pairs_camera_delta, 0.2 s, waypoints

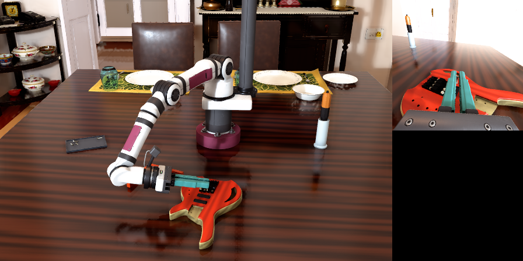R 25 151 1178, 99 12 7, 1 42 -91, 6. Camera 1467, -1 -91 -42

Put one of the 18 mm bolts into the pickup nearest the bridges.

position x=+6 y=+8 z=-2 rotation rx=+0.3 ry=+1.6 rz=-1.0 grip=-2
